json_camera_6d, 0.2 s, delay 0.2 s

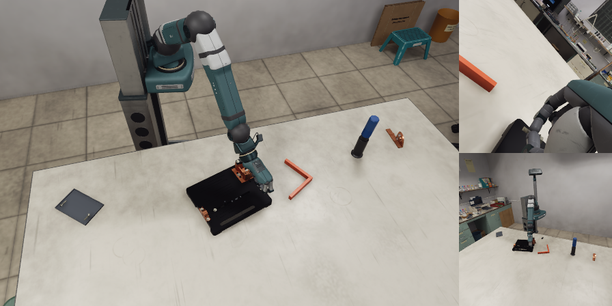R 120 136 1189, 6 73 68, 56 54 -63, 0, tips 18 38 106, 20 52 108, 6 45 63. Base. Camera 1047, 0 -65 -76
{"arm": {"position": [0.120, 0.136, 1.189], "rotation": [0.823, -0.422, 0.380, 0.565, 0.537, -0.627], "gripper": 0.000, "thumb": [0.018, 0.038, 0.106], "index": [0.020, 0.052, 0.108], "middle": [0.006, 0.045, 0.063]}, "base": [0.000, 0.000, 0.000]}

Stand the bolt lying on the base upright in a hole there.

{"arm": {"position": [0.059, 0.146, 1.196], "rotation": [0.842, -0.363, 0.399, 0.538, 0.508, -0.673], "gripper": 0.000, "thumb": [0.019, 0.046, 0.102], "index": [0.021, 0.042, 0.101], "middle": [0.006, 0.045, 0.064]}, "base": [0.000, 0.000, 0.000]}
